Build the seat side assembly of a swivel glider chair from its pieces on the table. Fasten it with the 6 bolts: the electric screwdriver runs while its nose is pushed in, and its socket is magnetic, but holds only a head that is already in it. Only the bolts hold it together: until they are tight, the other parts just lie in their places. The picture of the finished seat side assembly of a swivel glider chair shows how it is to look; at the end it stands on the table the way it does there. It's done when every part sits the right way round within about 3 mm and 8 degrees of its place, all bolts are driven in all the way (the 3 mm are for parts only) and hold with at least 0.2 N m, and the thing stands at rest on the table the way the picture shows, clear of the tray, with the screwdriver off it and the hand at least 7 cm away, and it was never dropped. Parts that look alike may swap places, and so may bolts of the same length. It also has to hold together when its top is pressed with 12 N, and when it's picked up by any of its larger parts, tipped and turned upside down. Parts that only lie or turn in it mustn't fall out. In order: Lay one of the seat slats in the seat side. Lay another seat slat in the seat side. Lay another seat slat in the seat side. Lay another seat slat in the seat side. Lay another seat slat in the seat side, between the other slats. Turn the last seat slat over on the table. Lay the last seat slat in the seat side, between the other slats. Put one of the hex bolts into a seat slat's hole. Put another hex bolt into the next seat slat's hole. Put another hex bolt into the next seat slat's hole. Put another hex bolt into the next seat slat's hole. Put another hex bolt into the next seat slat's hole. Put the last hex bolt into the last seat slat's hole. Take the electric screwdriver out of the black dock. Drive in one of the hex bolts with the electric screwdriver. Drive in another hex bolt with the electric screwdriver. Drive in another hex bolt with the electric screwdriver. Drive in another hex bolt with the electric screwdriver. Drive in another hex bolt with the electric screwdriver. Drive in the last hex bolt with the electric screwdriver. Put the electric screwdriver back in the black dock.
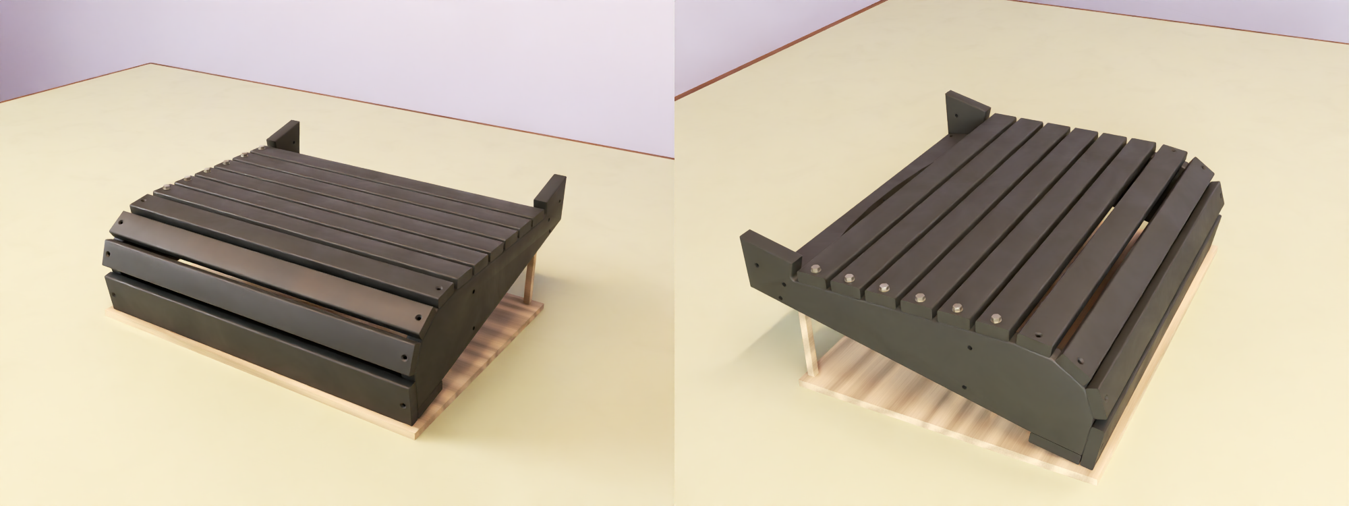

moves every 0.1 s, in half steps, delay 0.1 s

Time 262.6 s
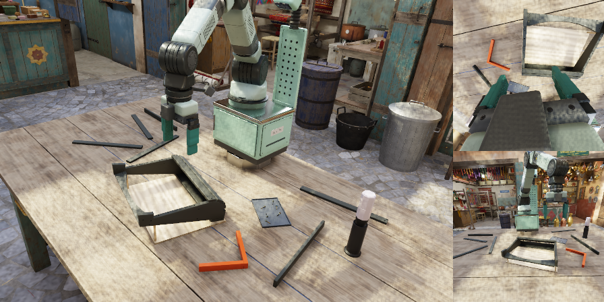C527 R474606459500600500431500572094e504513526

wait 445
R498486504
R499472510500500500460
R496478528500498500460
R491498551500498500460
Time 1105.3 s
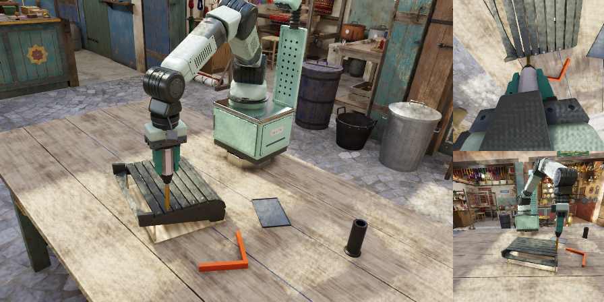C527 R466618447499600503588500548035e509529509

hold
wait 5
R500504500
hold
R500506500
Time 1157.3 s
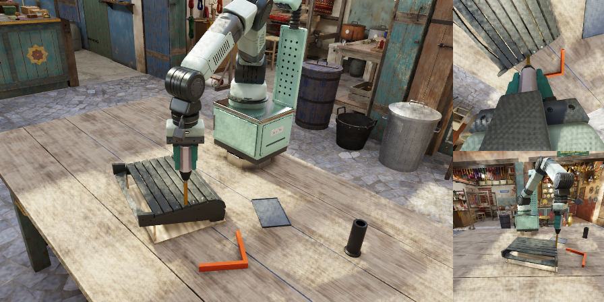C527 R478619454500600503599500512034e519522512

hold
hold
R500506500
hold
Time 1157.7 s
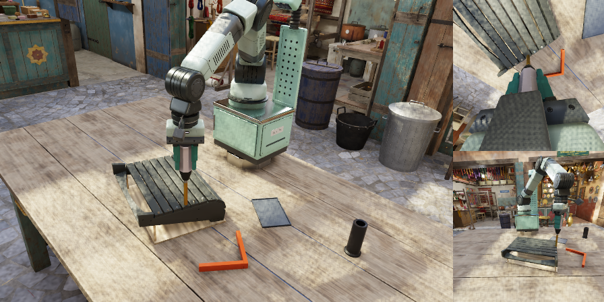C527 R478619454500600503599500512034e519522512

R500508500
hold
hold
hold
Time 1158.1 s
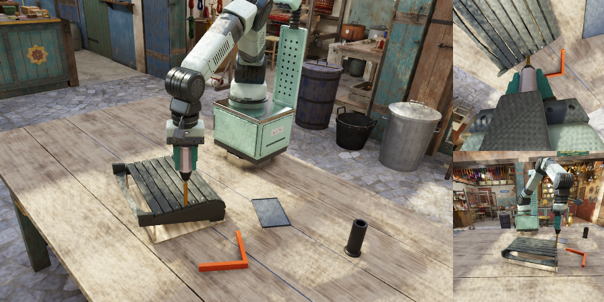C527 R478620454500600503599500512034e519522512

hold
hold
R500508500
hold
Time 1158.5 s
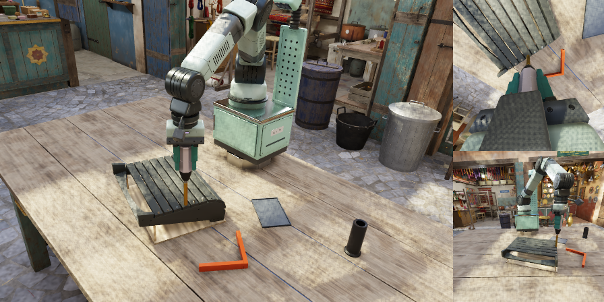C527 R478620454500600503599500512034e519522512

R500506500
hold
hold
R500508500
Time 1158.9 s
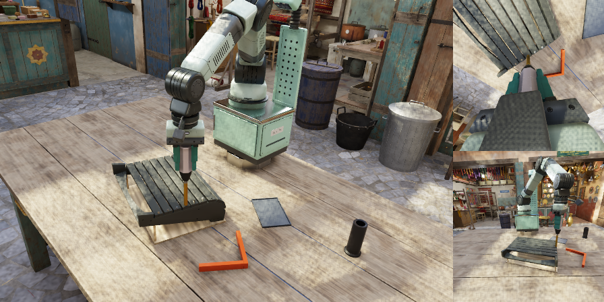C527 R478620454500600503599500512034e519523512

hold
hold
hold
hold
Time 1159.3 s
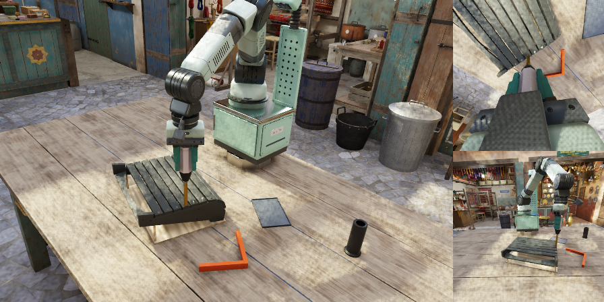C527 R478620454500600503599500512034e519523512

hold
hold
hold
R500508500
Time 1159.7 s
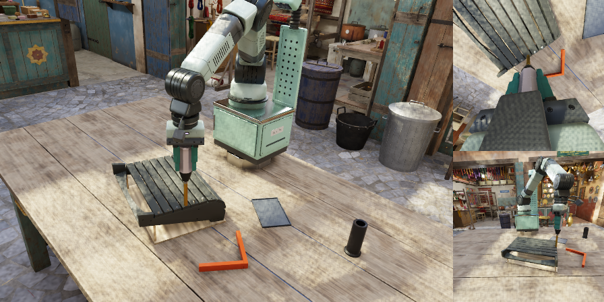C527 R478620454500600503599500512034e519523512

hold
hold
hold
hold
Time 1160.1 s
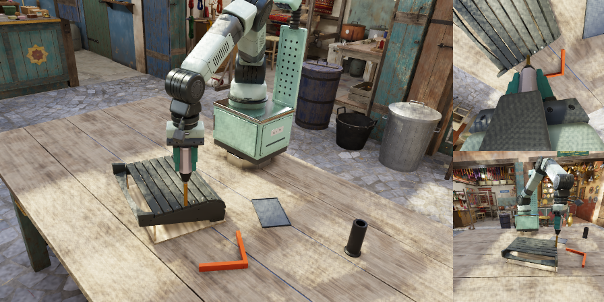C527 R478620454500600503599500512034e519523512

hold
hold
hold
hold
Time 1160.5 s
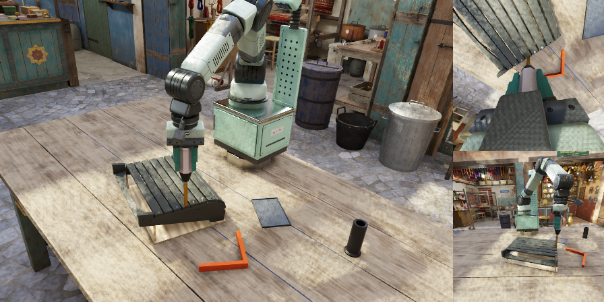C527 R478620454500600503599500512034e519523512

R500508500
hold
hold
hold
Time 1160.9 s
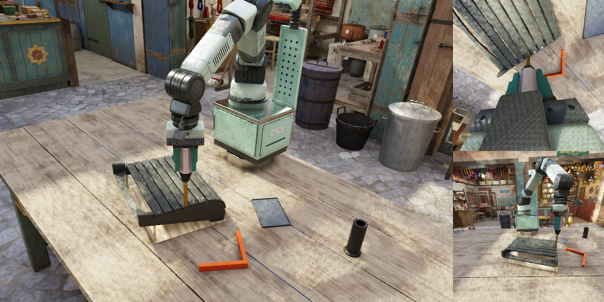C527 R478621454500600503599500512034e519523512

hold
hold
hold
hold
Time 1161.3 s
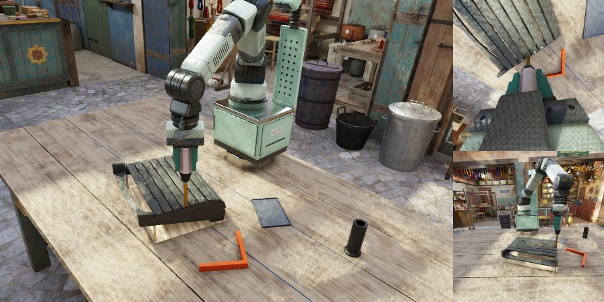C527 R478621454500600503599500512034e519523512

hold
Re508506494
hold
hold
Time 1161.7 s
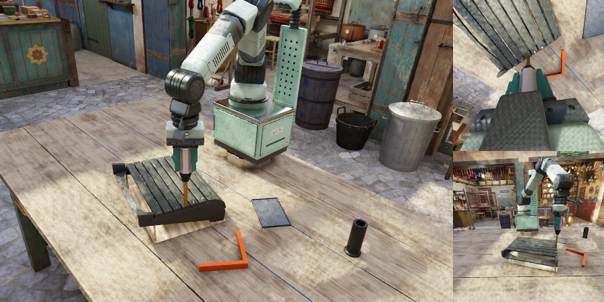C527 R478621454500600503599500512034e519523512

hold
hold
hold
hold
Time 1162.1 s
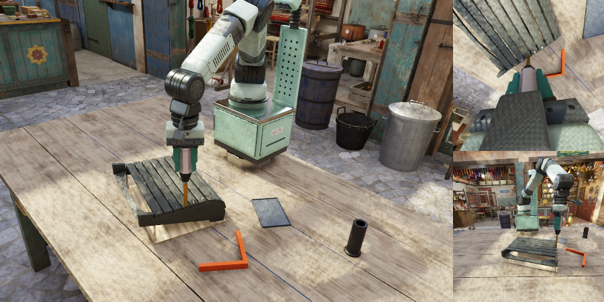C527 R478621454500600503599500512034e520523511

hold
hold
hold
hold
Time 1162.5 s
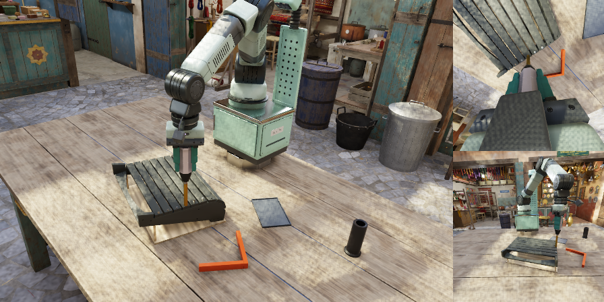C527 R478621454500600503599500512034e520523511

hold
hold
hold
hold
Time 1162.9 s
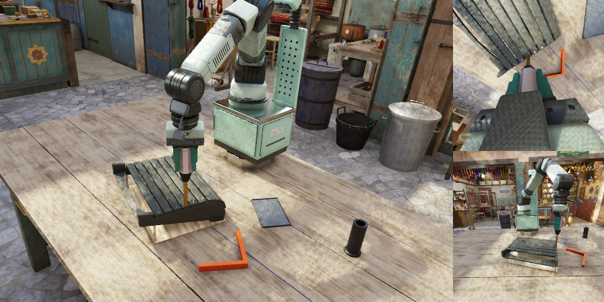C527 R478621454500600503599500512034e520523511

hold
hold
hold
hold
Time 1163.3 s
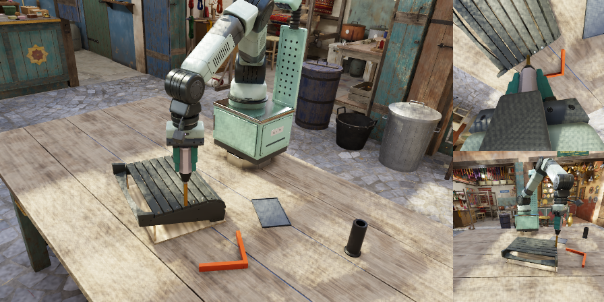C527 R478621454500600503599500512034e520523511

hold
hold
hold
hold
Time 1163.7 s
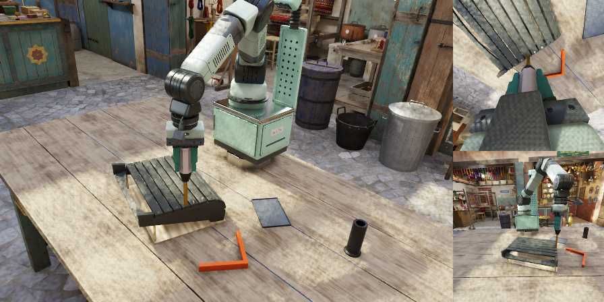C527 R478621454500600503599500512034e520523511

hold
hold
hold
hold
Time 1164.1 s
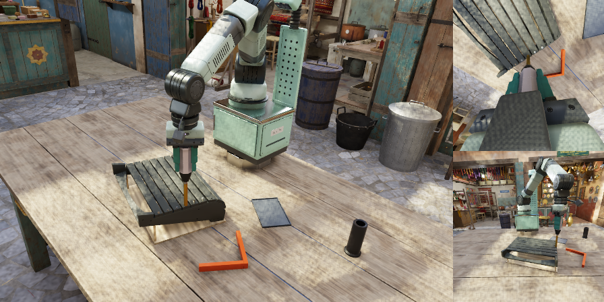C527 R478621454500600503599500512034e520523511

hold
hold
hold
hold
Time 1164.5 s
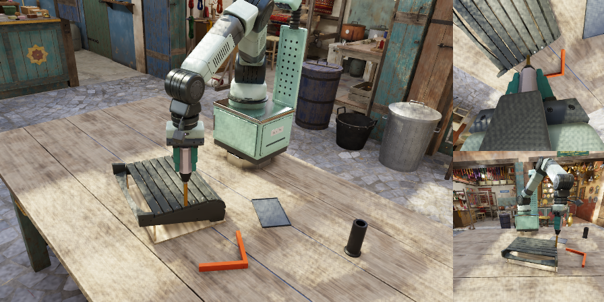C527 R478621454500600503599500512034e520523511

hold
hold
hold
hold
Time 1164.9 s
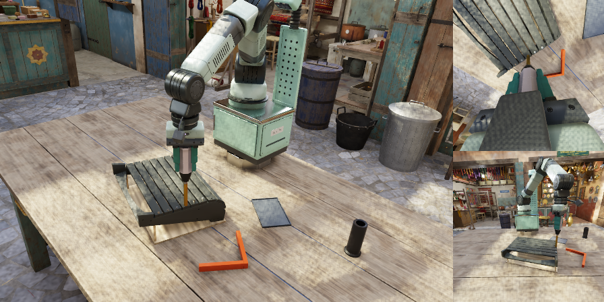C527 R478621454500600503599500512034e520523511

hold
hold
hold
hold
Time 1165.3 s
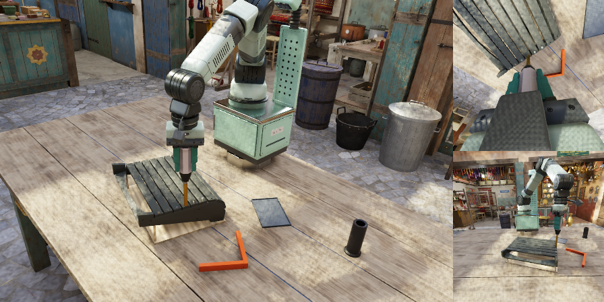C527 R478621454500600503599500512034e520523511

hold
hold
hold
R502502500
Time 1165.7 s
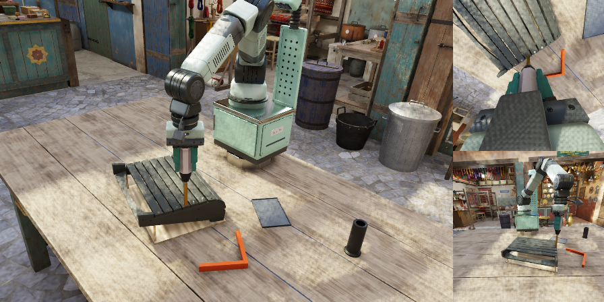C527 R478621454500600503599500512034e520523511

R502494500
R502486502500498500500
R506482504500492500500
R510478505500482500500
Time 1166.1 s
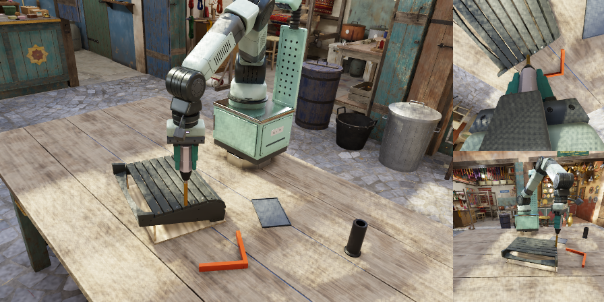C527 R478619454499600502599500513034e520522512

R516482507500472500500
R519488509500468500500
R519494509500468500500
R519498509500470500500
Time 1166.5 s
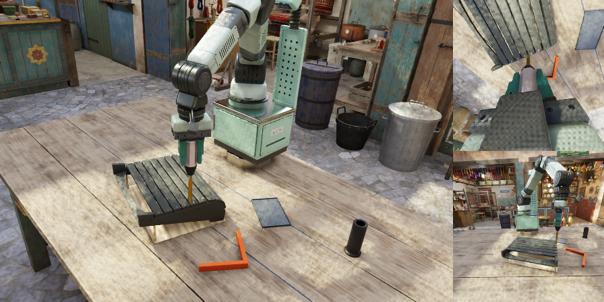C527 R482616456499600502594501533034e521519515

R514500507502476500500
R510500505500484498500
R504498504500492498500
R500498502500498500500
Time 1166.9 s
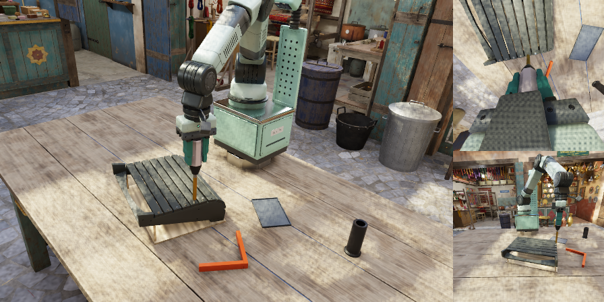C527 R485616458499600502588500547034e521517517

R500498500
hold
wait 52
R500502498
R498506498
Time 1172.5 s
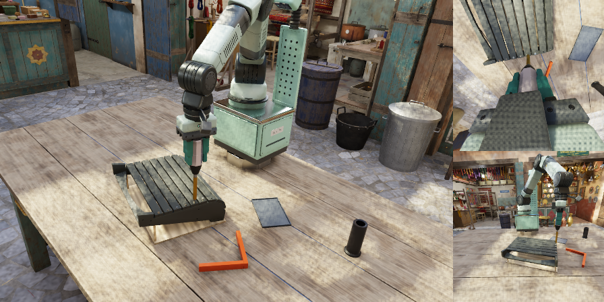C527 R485616458499600503588500548034e521517517

R498506498
R500504500
R500504502
R498504504
